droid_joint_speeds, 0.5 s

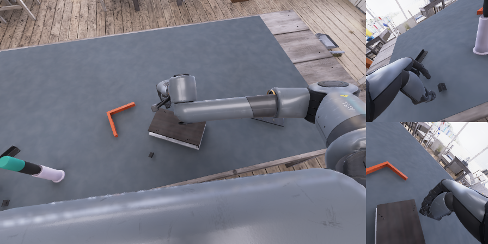R joints 47 43 -79 115 18 -65 73, 496 11 129, -1 1 -100, 93 36 0, 0, tips 17 38 123, 24 52 124, 6 52 124, -14 43 57. L joints -34 40 39 82 84 -61 -42, 217 670 46, 0 -18 -98, -99 -17 3, 21, tips 17 -20 124, 26 -72 125, 6 -44 75, -13 -40 67. Torso joints 722. Base. Camera 113 -8 696, 45 -6 -89, -13 -99 0

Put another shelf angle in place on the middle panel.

[-0.07, -0.53, 0.08, -0.41, -0.17, -0.81, 0.86, 1.00, 0.000, 0.000, 0.000, 0.000, 0.000, 0.000, 0.000, 0.000, 0.000, 0.000, 0.000, 0.000, 0.00, 0.00, 0.00, 0.01, 0.00, 0.00, 0.00, 0.78, 0.000, 0.000, 0.000, 0.000, 0.000, 0.000, 0.000, 0.000, 0.000, 0.000, 0.000, 0.000, -0.002, 0.000, 0.000, 0.000]
